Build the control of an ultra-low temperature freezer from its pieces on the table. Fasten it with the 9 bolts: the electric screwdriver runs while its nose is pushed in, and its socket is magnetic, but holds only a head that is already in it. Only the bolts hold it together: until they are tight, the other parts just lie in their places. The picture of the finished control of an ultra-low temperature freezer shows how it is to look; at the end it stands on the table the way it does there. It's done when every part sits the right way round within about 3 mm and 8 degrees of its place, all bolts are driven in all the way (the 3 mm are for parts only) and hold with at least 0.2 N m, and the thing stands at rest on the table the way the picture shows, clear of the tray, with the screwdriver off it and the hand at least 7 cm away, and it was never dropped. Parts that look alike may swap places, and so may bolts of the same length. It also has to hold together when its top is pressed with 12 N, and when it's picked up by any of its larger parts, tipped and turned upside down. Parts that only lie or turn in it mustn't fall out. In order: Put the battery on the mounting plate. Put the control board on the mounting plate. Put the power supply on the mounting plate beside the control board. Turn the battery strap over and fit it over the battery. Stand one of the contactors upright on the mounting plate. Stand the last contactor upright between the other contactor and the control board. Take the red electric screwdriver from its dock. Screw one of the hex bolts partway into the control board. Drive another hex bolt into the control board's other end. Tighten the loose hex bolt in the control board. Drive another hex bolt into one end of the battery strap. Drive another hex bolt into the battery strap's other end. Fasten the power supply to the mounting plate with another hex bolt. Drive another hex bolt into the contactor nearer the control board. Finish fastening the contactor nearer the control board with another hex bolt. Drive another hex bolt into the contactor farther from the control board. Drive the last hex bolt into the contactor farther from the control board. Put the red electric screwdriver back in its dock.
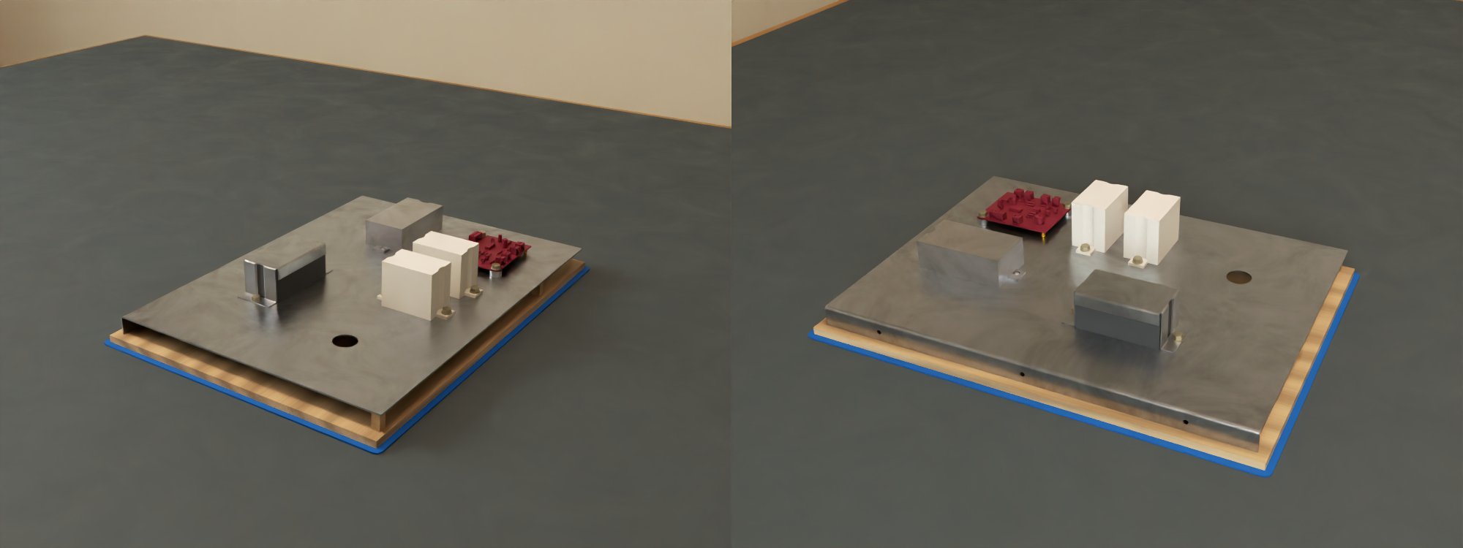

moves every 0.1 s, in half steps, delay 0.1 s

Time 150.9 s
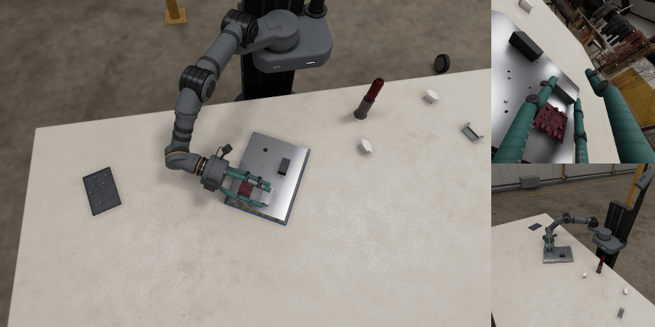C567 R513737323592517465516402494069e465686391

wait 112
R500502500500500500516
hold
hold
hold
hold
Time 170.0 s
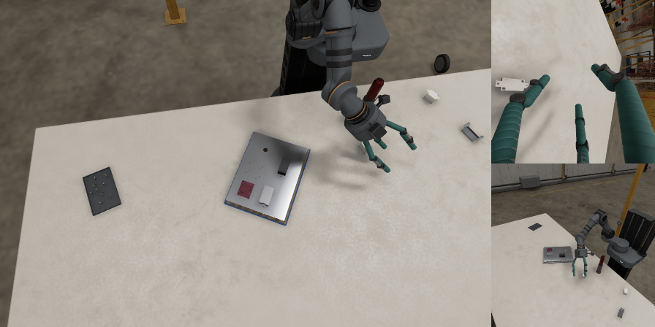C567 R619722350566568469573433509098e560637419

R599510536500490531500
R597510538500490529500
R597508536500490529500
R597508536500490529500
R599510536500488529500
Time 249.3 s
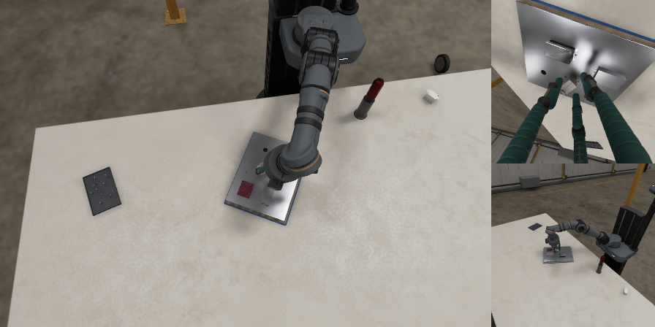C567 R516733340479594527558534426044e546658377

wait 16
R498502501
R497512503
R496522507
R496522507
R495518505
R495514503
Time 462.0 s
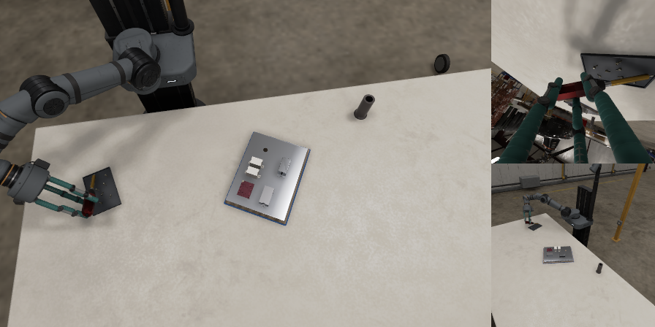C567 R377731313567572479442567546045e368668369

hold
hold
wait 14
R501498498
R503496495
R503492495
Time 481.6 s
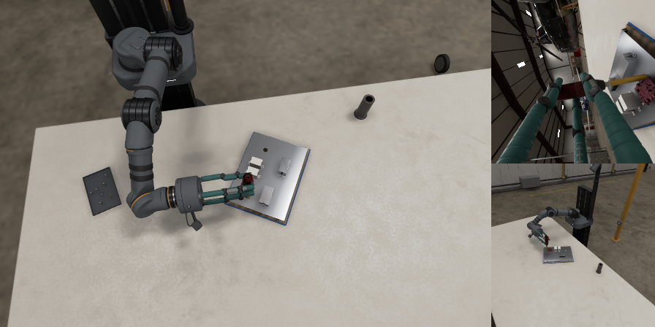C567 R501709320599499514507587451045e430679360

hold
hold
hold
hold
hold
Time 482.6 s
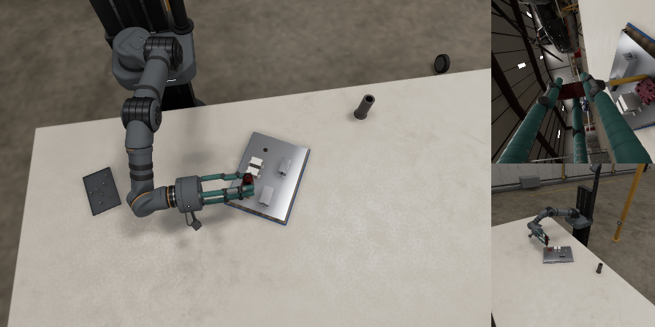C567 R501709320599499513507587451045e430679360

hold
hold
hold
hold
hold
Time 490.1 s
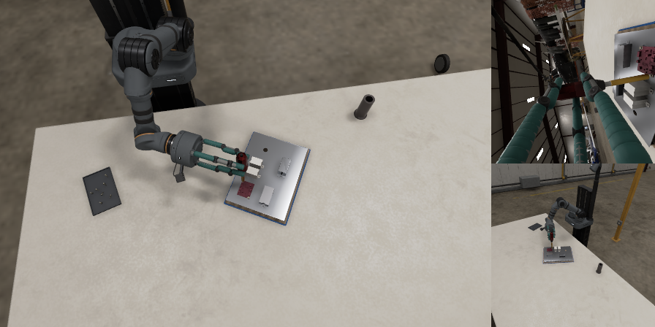C567 R496707334594500467484586452045e431657391

hold
hold
R500500500
R500502500
R500502500
hold
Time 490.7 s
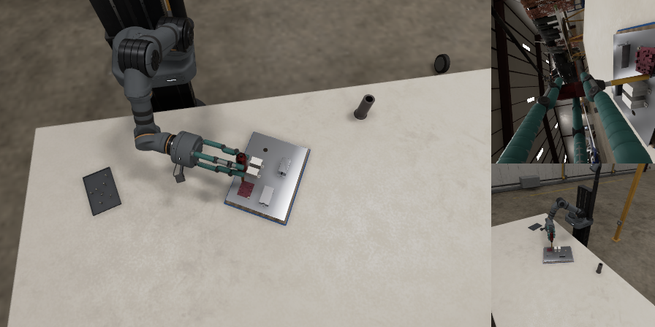C567 R496708334594500467484586452045e431658390

R500500500
hold
hold
R500500500
hold
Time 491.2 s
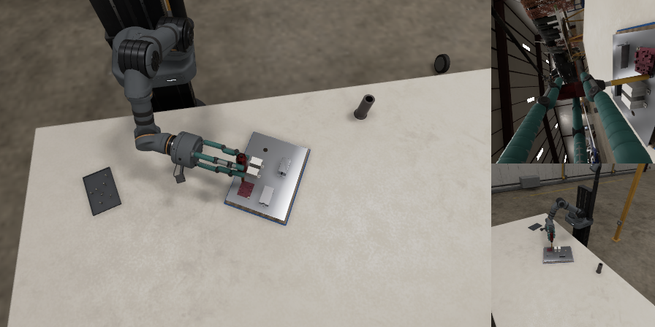C567 R496708334594500467484586452045e431658390

hold
hold
hold
hold
hold
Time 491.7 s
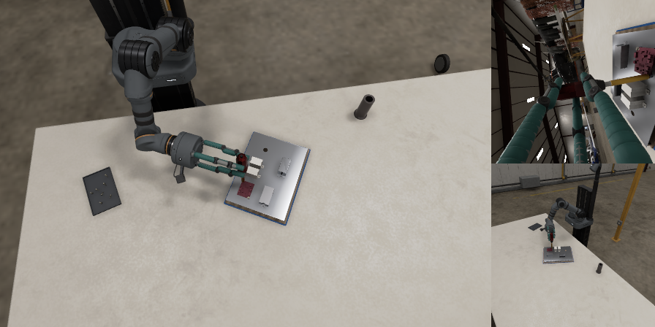C567 R496708334594500467484586452045e431658390

hold
hold
hold
hold
hold
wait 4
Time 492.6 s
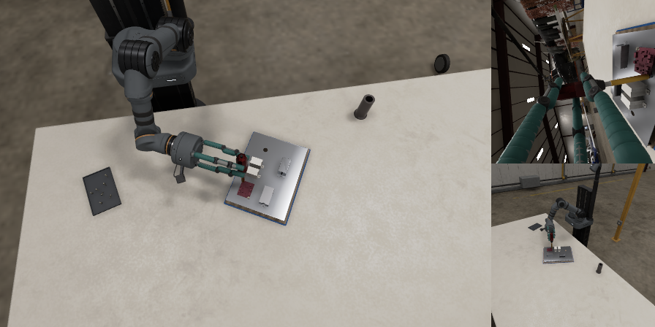C567 R496708334594500467484586452045e431658390

hold
hold
hold
hold
hold
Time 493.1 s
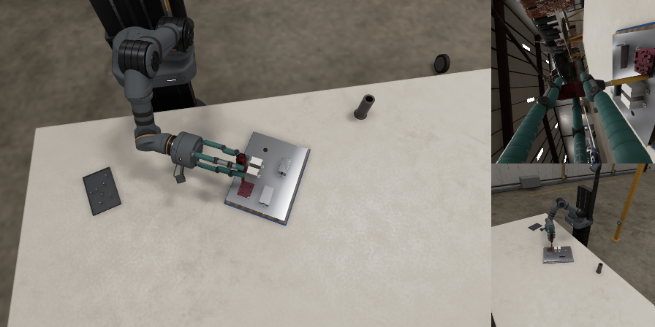C567 R496708334594500467484586452045e431658390

hold
hold
hold
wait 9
R498500501
R498502501
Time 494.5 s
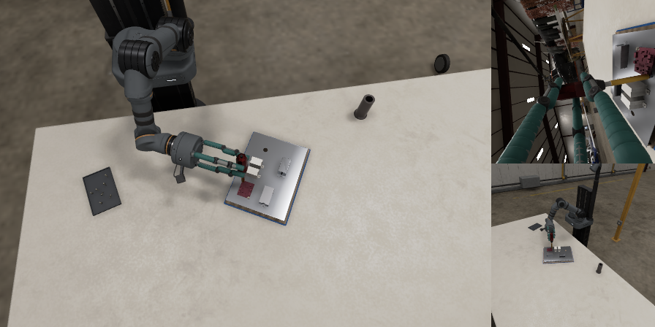C567 R496708334594500467484586452045e431659390

R501506502
R501508502
R501510502
hold
R502510501
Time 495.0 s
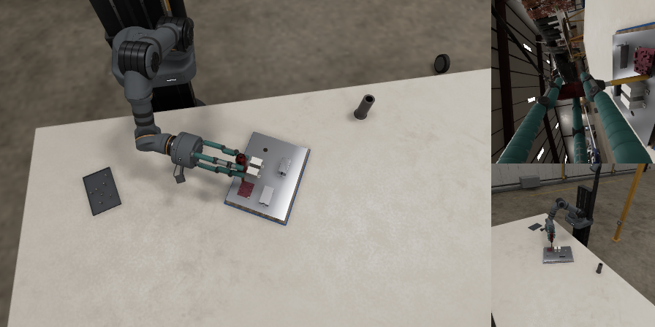C567 R496709334594499467484587452045e431659389

hold
hold
hold
hold
R500508500
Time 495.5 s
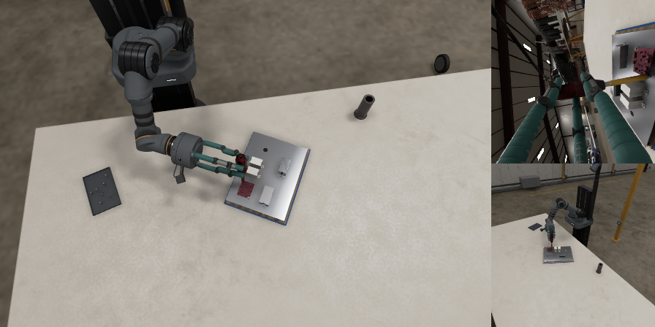C567 R496709334594499467484587452045e431660389

hold
hold
R502508501
hold
hold
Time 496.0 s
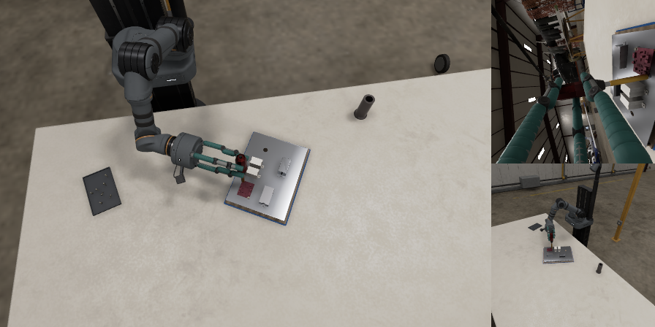C567 R496709334594499467485587453045e431660389

R502508501
hold
hold
hold
hold
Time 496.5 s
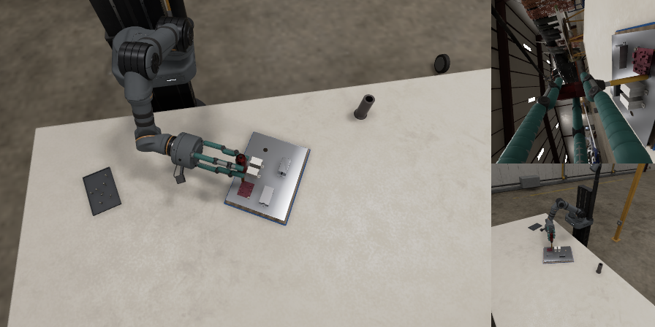C567 R496709334595499467485586452045e431660389

R501508502
hold
hold
hold
hold
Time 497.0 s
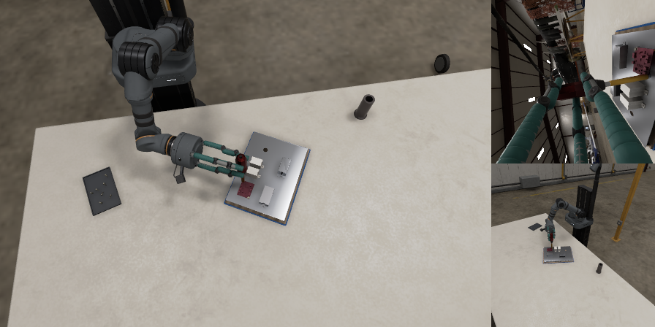C567 R496709334594499467485586452045e431660389

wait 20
R502510501
hold
hold
hold
hold
hold
hold
hold
hold
hold
hold
hold
hold
hold
hold
hold
hold
hold
hold
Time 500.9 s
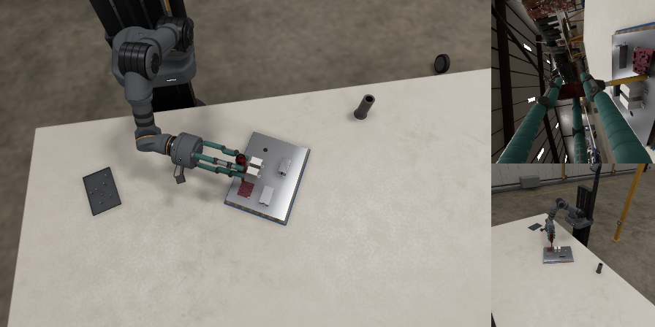C567 R496709334594499467484587452045e431660389

hold
hold
hold
hold
hold
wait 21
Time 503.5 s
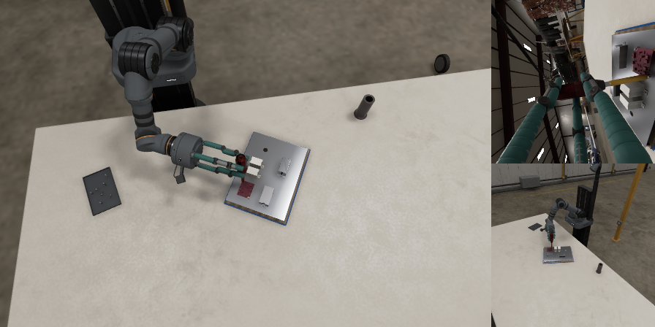C567 R496709334594499467484587452045e431660389

hold
hold
hold
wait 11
R502506501
R501502502
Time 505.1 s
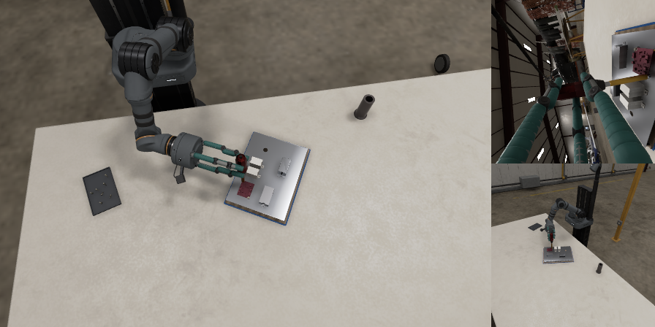C567 R496709334594499467484587452045e431660389

R501498502
R501496502
R501492502
R501486502
R501480504
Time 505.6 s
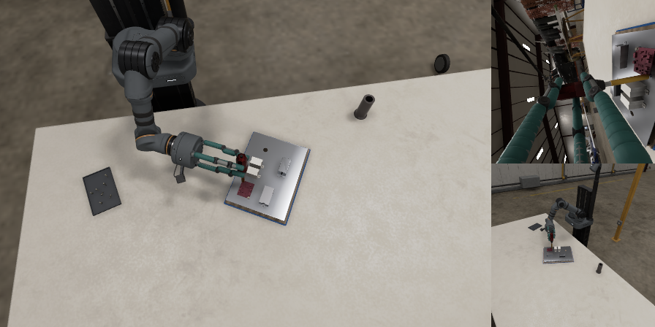C567 R496708334594500467484586452045e431658390

R501480504
R501474502
R496466501499500502500
R485470504495496512500
R469484508490494523500
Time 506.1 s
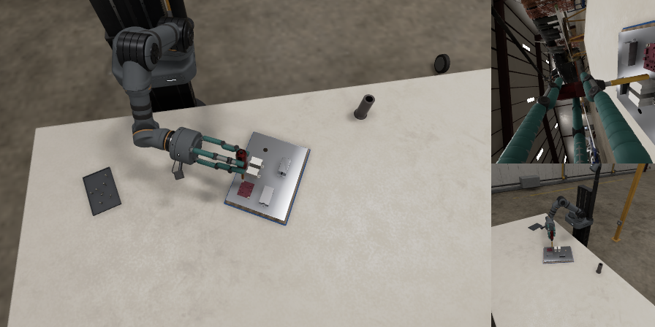C567 R496702335594500467483586452045e431653393

R445496511484490533500
R420502519482484540500
R402508522481480545500
R398510521479476545500e467478517
R400512521480474541500
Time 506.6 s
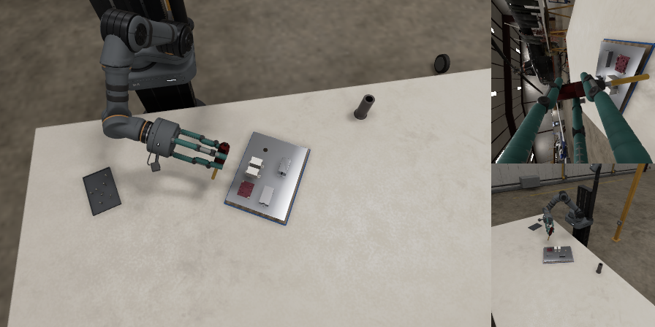C567 R479701339593527476464570438045e425643400

R399514523483472538500
R396516522485470537500
R399516523487466535500
R399518523488464532500
R397520524489464530500
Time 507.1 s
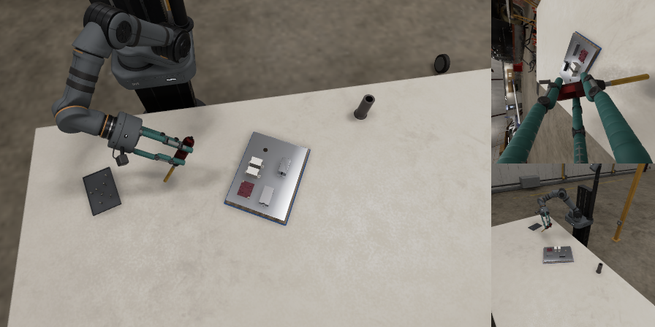C567 R452704345582557492462544419045e417640399

R397522524491462527500
R399524525493460527500
R401526525495458526500e472514464
R401528525496456524500
R403532524499454521500
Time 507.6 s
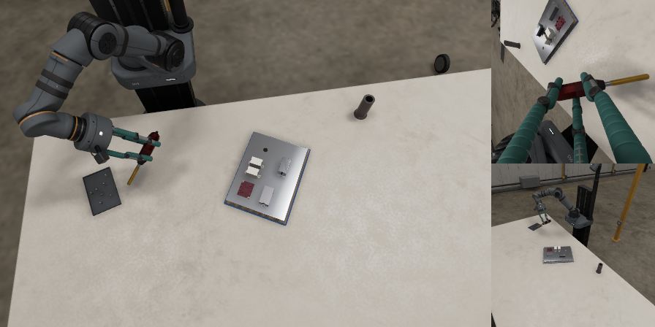C567 R422711352561578515486529405045e407641389

R402538522501452520500
R412542520503454518500
R424544518504458515500
R444544515505466511500
R465544509504474507500
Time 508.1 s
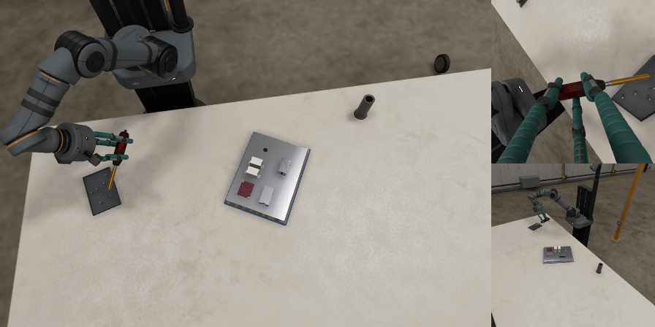C567 R399722357537585537520531407045e401646379

R483536505503484505500
R494526502
R500516500
R500510500
R500506500
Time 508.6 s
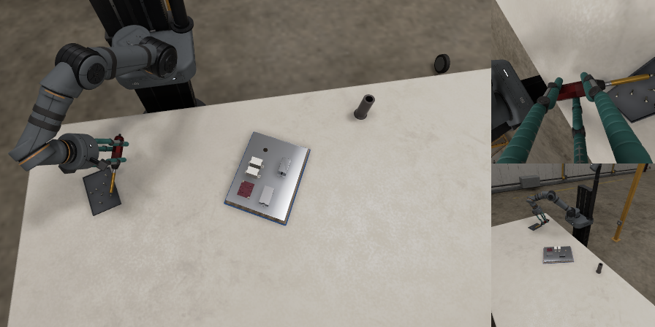C567 R396729358531585542528534410045e401649376

hold
R500500500
hold
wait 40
R499502498
R499504496
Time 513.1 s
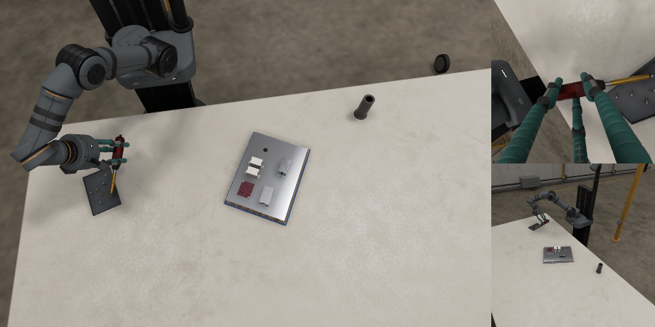C567 R395731358531586542527534410045e401650376

R497502497
R497500497498500501500
R499500496
R499500496
R499500496
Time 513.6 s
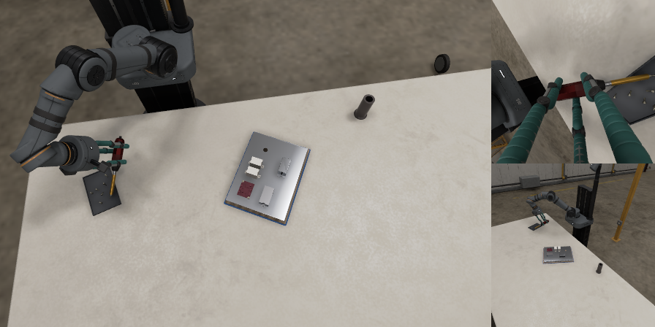C567 R395731357531586541527534410045e401650376

R498500494
R498500492
R497498488
R496498485
R494500479
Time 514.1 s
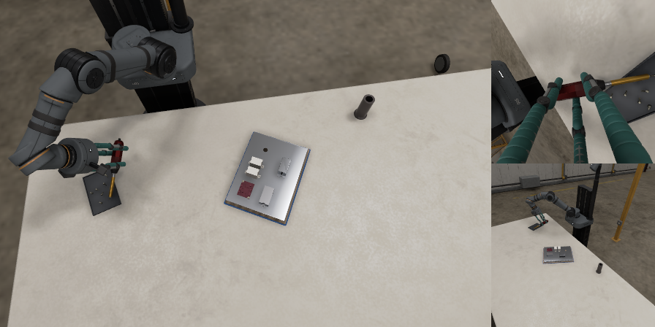C567 R394731354530586541527534410045e400651373

R493500475
R493500475
R493500475
R498500478500506500500
R515498477500520500500
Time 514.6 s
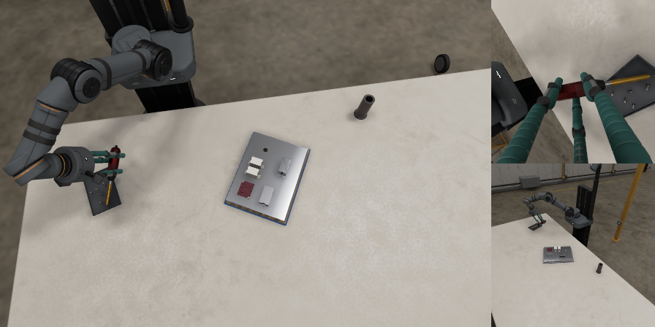C567 R393731348531586541526533409045e397654369

R529498476500532500500
R533498475500538500500
R529500476500538500500
R518500481500530500500
R508498485500520500500
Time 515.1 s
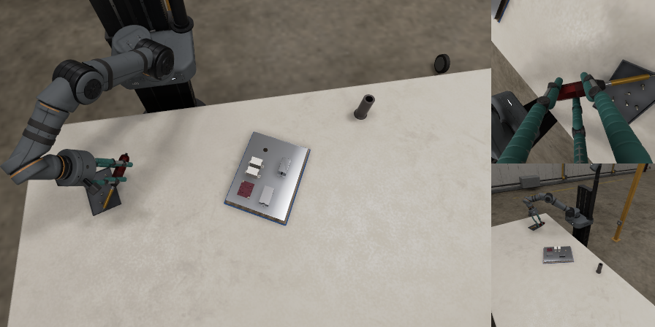C567 R400731342542586529497534406045e397655370

R499498490499510498500
R490498492
R484500494
R481500493
R481500493
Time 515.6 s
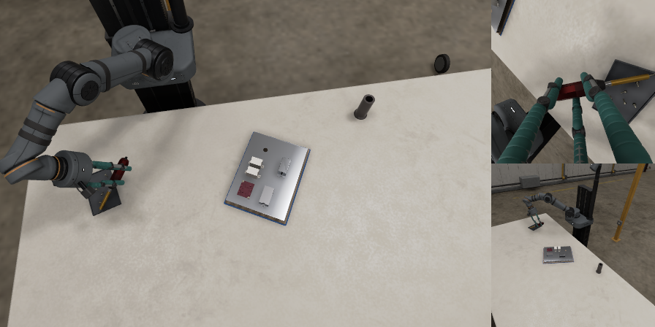C567 R398731339543586527493533406045e395656369

R483500492
R488500495
R493498498
R498498501
R501498502
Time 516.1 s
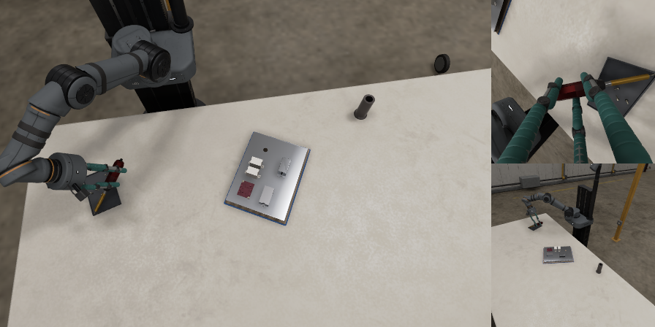C567 R394731338543586527493533406045e392657368

R503498503
R503496503
hold
hold
hold
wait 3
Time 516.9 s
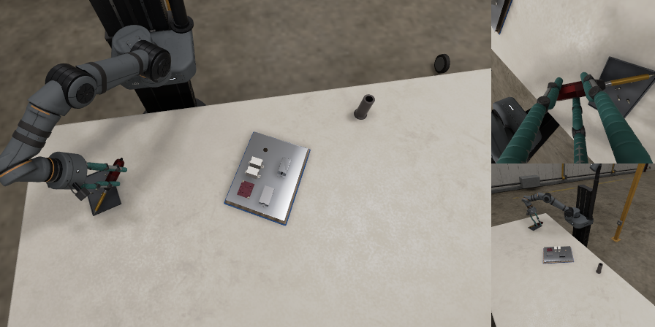C567 R395731339544586528493534406045e393657368

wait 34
R493498506497496495500
R483498513492490486500
R477498514490490484500
R480498512492492488500
R491496506496494493500
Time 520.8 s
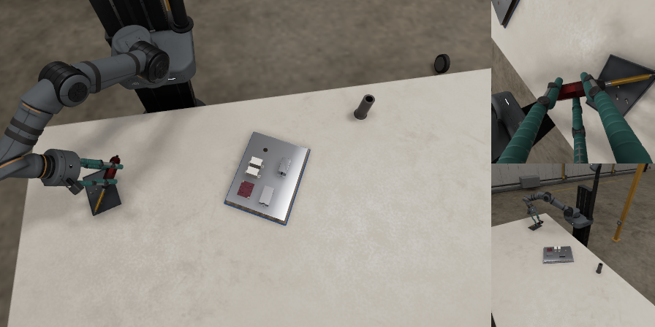C567 R391731341550583525503528404045e387656370

R497498503499496496500
hold
hold
R500498500
hold
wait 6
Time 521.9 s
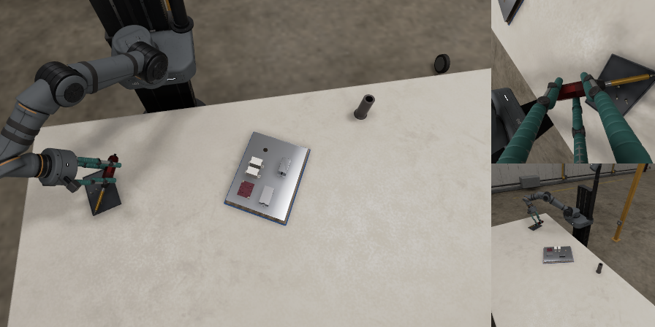C567 R391731342551582526505527404045e386656369

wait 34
R499498498
R499500496
R497500497
R497500495
R497500495499500498500
R497500495
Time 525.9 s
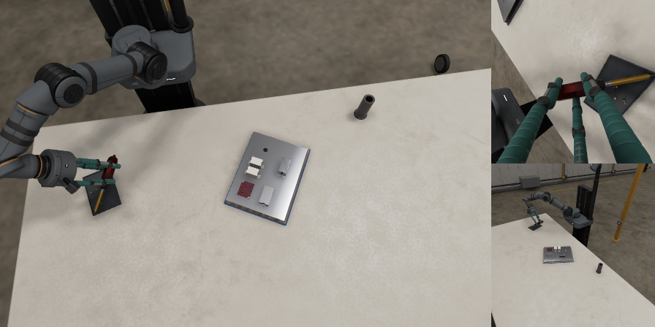C567 R390731340551582526505527404045e386657368

hold
R499500496
R499500496502498506500
R497500497506492515500
R497502497510488520500
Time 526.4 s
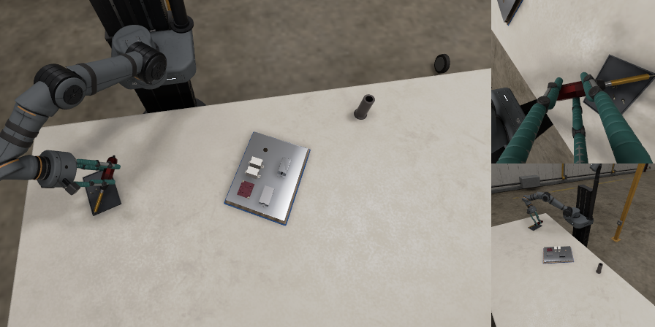C567 R390731340549582527505529404045e386657368

R497502497510488520500
R498502499506490515500
hold
R498500499
hold
